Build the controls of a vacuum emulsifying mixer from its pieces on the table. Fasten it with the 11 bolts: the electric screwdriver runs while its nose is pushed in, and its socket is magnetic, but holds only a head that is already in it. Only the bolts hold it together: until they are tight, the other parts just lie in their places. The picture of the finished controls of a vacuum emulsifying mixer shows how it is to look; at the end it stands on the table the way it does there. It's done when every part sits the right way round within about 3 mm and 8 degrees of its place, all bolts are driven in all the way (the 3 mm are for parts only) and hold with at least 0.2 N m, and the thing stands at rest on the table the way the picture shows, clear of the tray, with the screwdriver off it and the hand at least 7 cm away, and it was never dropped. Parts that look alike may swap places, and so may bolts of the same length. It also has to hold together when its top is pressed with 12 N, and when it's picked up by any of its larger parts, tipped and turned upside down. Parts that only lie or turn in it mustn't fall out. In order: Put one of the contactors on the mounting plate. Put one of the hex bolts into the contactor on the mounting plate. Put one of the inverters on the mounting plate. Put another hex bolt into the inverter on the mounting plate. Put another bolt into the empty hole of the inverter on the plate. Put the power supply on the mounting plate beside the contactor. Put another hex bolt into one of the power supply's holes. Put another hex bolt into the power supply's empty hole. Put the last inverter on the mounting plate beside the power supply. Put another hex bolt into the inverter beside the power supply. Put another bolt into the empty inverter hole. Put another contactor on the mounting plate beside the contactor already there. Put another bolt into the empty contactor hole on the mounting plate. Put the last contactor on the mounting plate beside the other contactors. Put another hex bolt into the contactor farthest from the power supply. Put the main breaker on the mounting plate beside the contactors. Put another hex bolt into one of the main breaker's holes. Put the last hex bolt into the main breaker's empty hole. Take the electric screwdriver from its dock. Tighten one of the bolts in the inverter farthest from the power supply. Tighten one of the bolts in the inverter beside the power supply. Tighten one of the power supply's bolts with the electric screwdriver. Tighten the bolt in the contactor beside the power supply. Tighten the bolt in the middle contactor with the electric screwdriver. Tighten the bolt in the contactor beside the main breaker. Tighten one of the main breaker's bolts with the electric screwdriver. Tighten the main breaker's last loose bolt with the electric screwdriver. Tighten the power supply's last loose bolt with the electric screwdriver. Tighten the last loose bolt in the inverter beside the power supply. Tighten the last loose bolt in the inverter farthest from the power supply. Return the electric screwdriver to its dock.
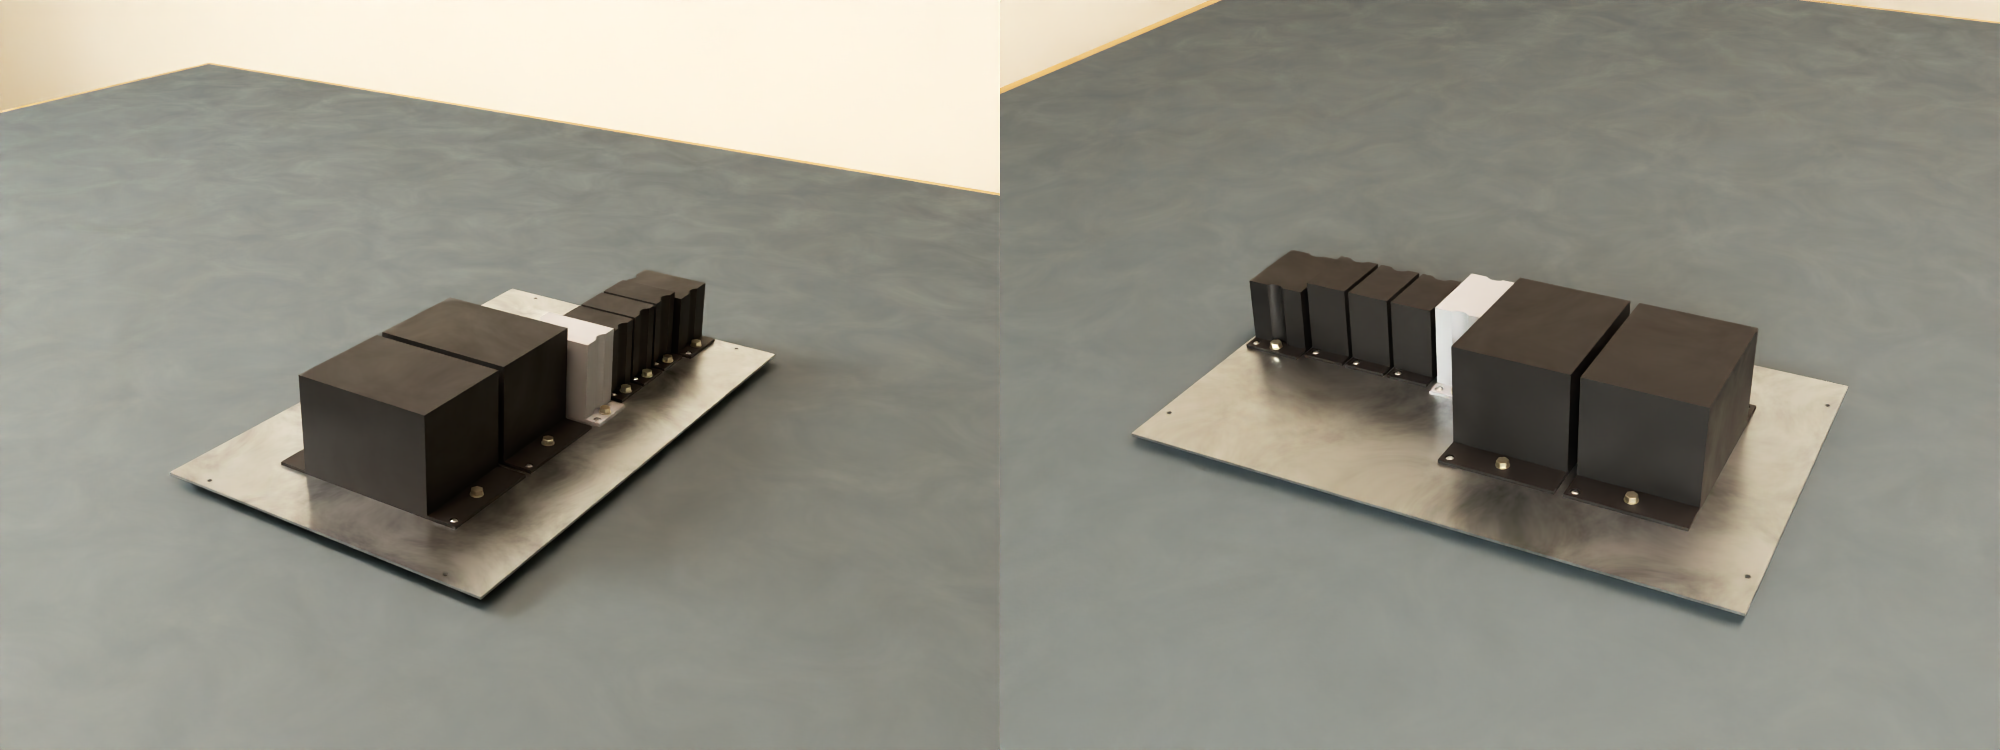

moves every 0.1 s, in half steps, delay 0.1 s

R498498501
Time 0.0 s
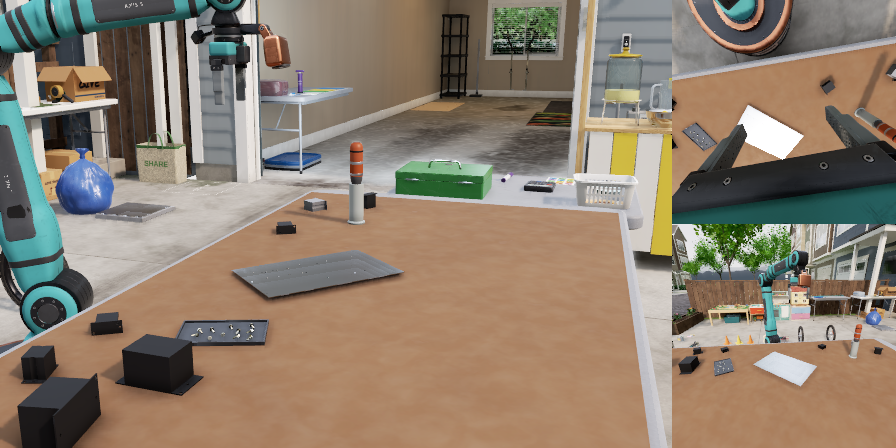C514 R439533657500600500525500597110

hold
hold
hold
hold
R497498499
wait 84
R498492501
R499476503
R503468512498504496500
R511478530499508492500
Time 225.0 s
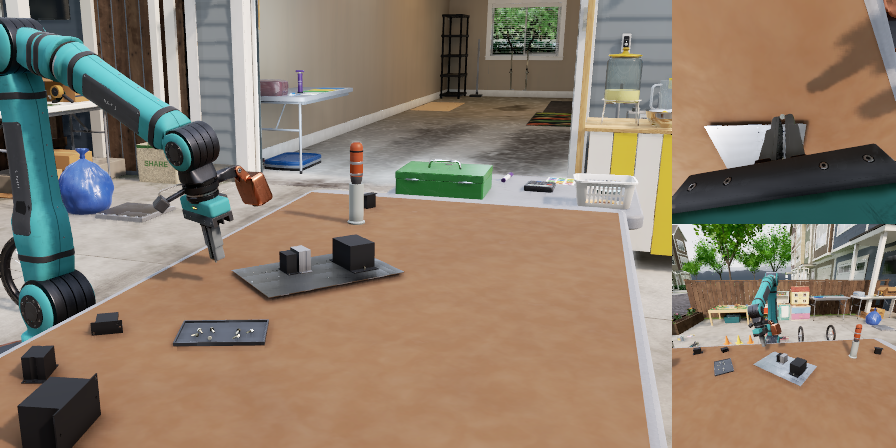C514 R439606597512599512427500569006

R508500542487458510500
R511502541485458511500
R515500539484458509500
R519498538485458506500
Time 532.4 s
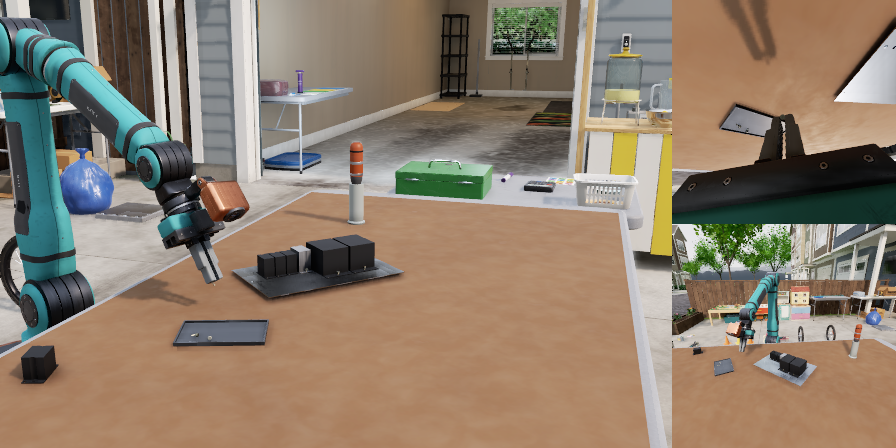C514 R443605558542586472555500583006

R480500539507458512500
R482500538506456513500
R482500538506456513500
R482498538505458515500
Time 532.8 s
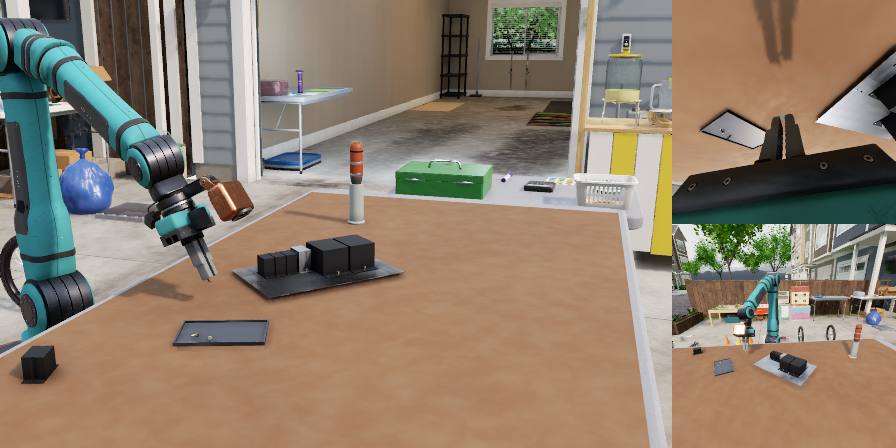C514 R440606566540591488527501596006

R480498539505458515500
R480498539502458514500
R480500539502458514500
R482500538502458514500
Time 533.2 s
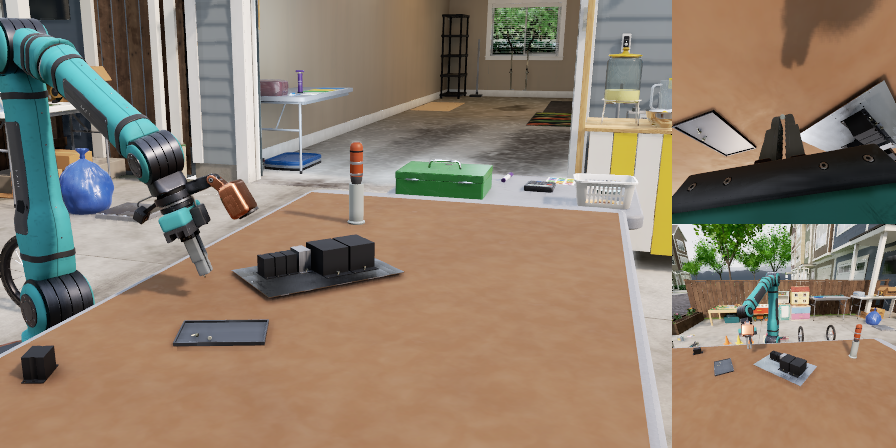C514 R436606573533594499501501600006

R482500538500458515500
R483500536500458515500
R484500538497458514500
R486500537497458514500
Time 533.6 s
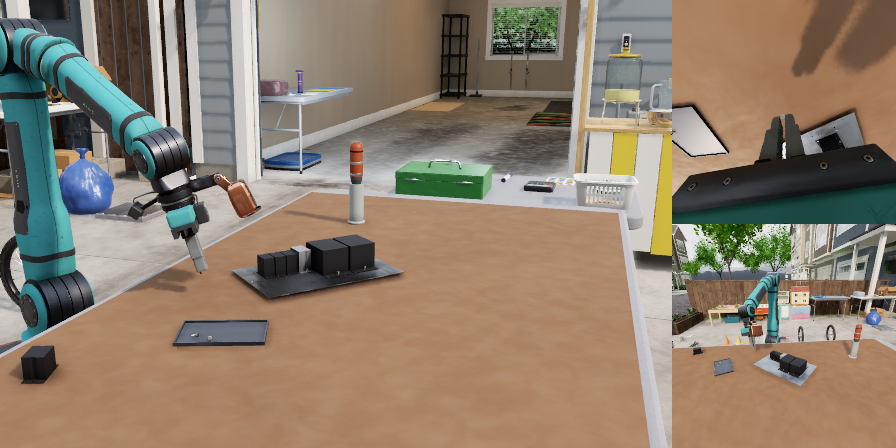C514 R434606579525597505478500597006

R486498537495458513500
R487498536495458513500
R489498535495458513500
R491498534495458513500
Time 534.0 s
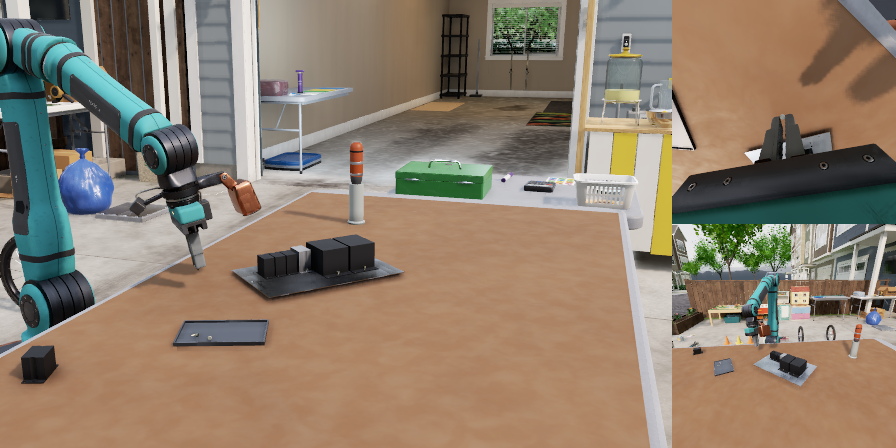C514 R432607585515599507452501588006

R493496534492458512500
R494496535491458510500
R496498535491458510500
R497498534491458510500
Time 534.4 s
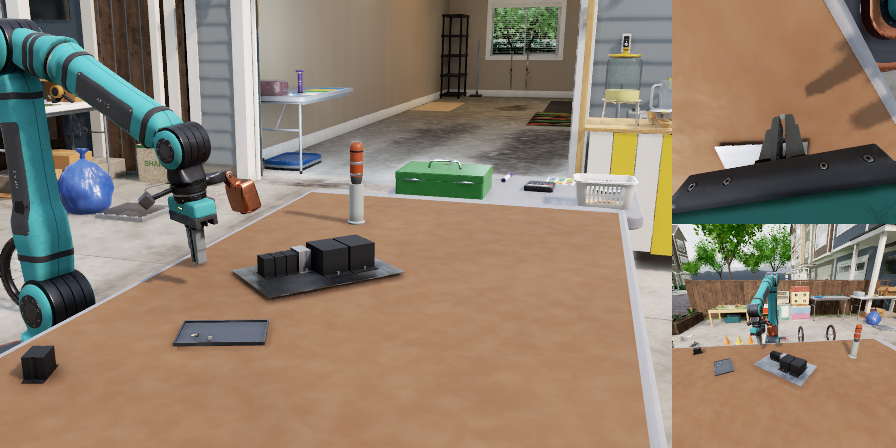C514 R430606592505600504428501570006

R499500533489458509500
R503498531489458509500
R505498531488458507500
R508498529488458507500
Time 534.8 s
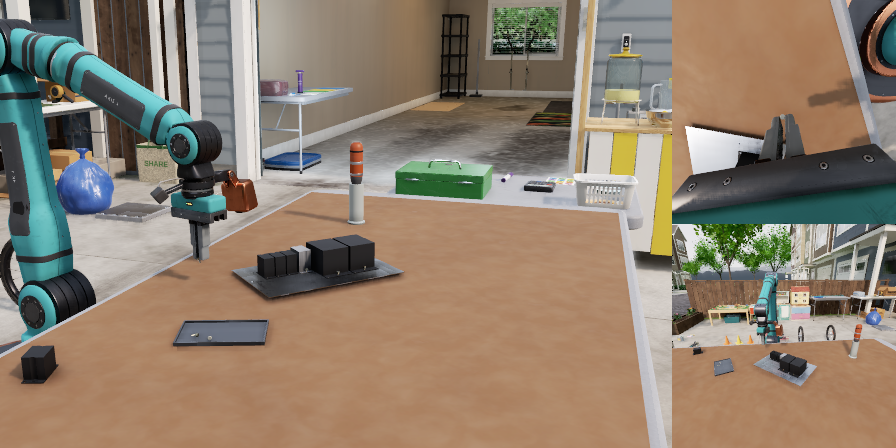C514 R431606598499600497412500548006

R511498530487458506500
R515498529489458505500
R520498526488458503500
R525500522488458503500
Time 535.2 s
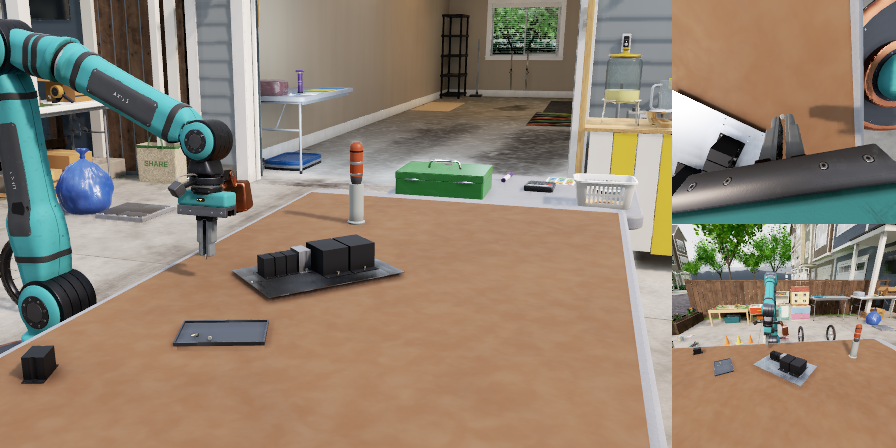C514 R433606602497599489404500526006

R528500518486458502500
R531498517486458502500
R532498514487458499500
R533498512487458499500
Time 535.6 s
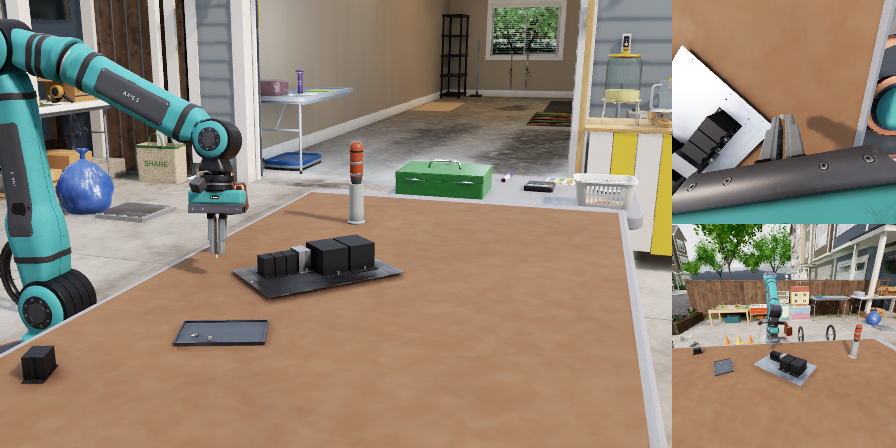C514 R439607606500598479400500497006

R534498509486458497500
R536496508485456496500
R540496507487458495500
R542498506489460494500
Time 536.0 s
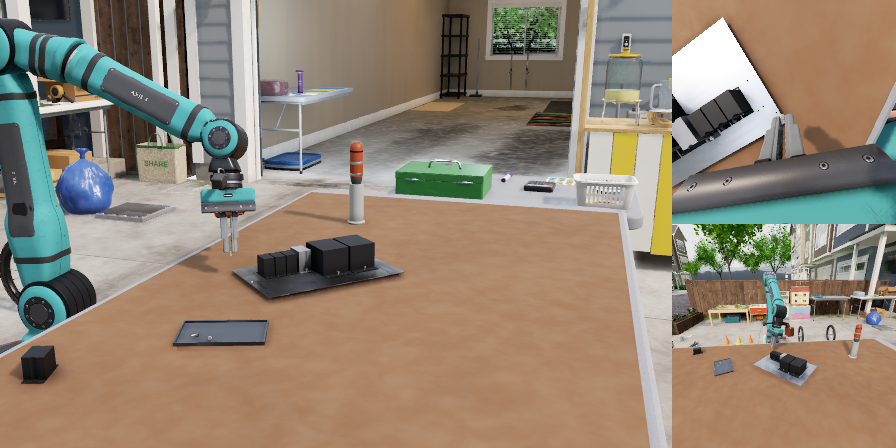C514 R445607607507596472404500473006

R547504508489466496500
R552510510491470495500
R550518509494480496500
R535526506497488497500
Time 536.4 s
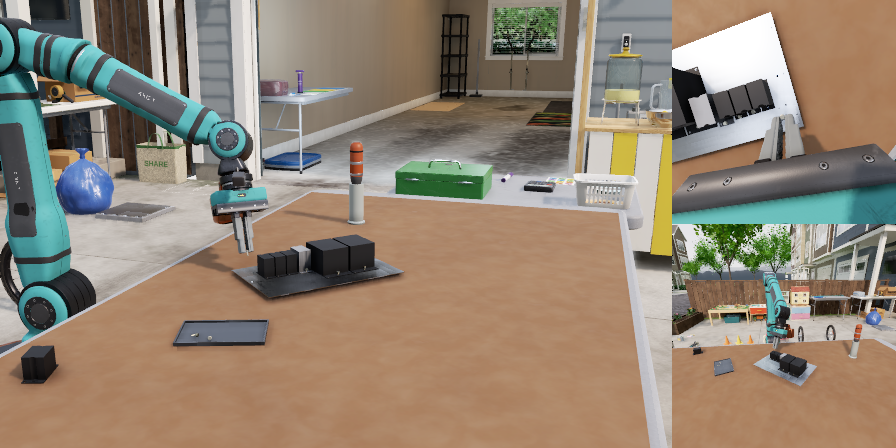C514 R454608609516594469412500453006

R518524501
hold
R500504500
hold
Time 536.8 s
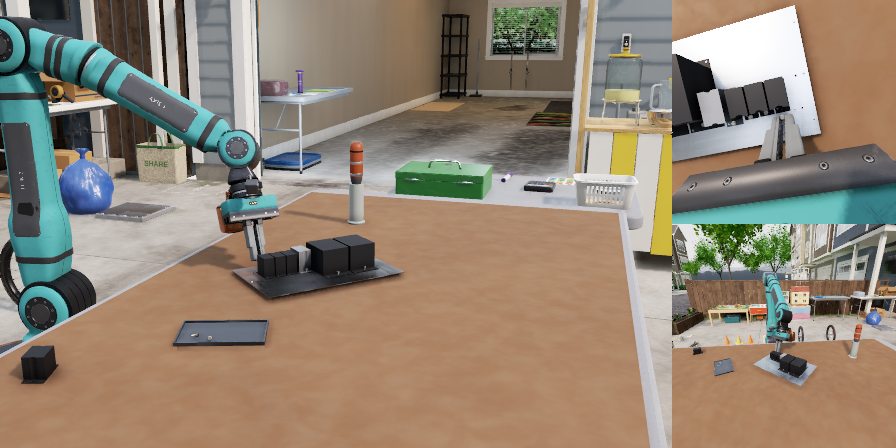C514 R458612609518593468413500451006

hold
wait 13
R501502497
R504508489
R505516487
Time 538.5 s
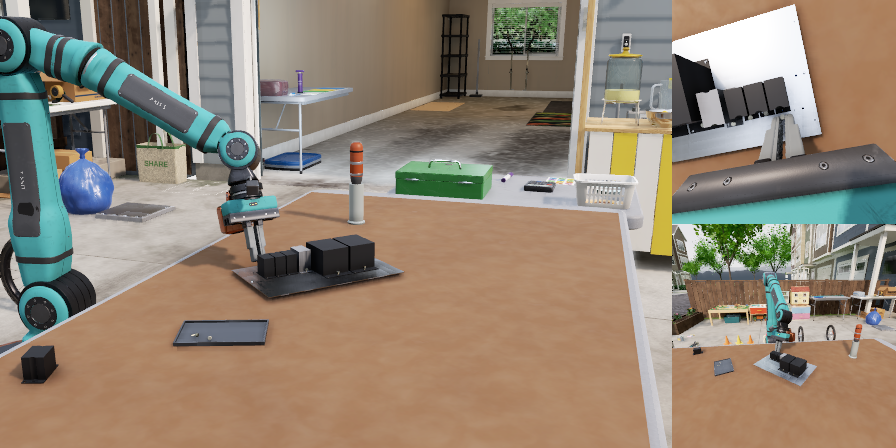C514 R458613609518593468413500451006

R504518489
R500514496
R500510500
R498506501
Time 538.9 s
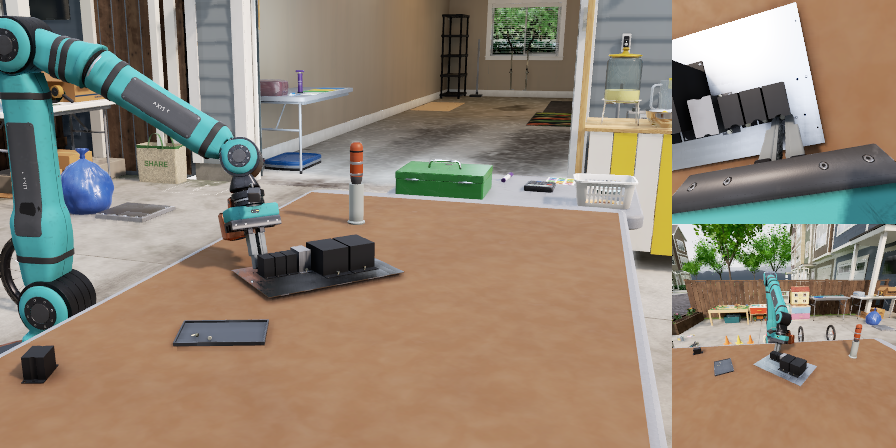C514 R459616607518593468413500451006

hold
hold
hold
hold
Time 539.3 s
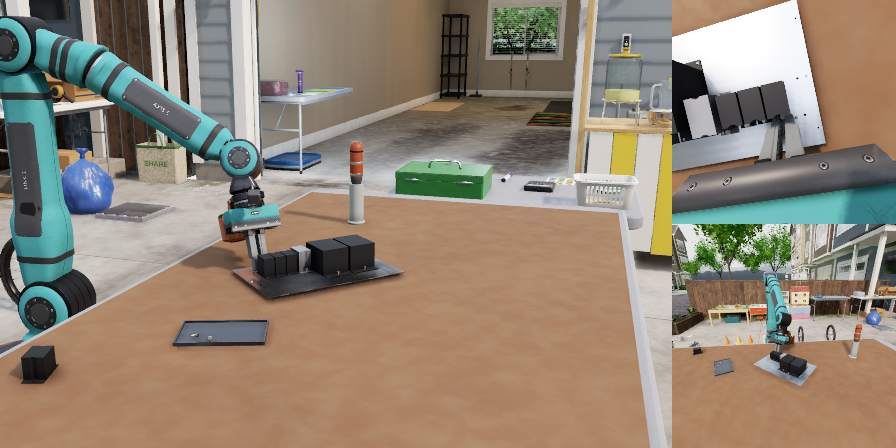C514 R459616607518593468413500451006

hold
hold
hold
hold
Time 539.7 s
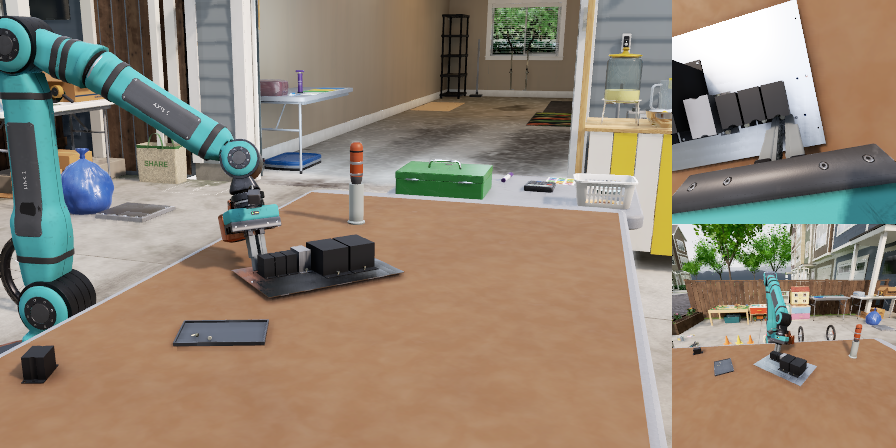C514 R459616607518593468413500451006

hold
hold
hold
hold
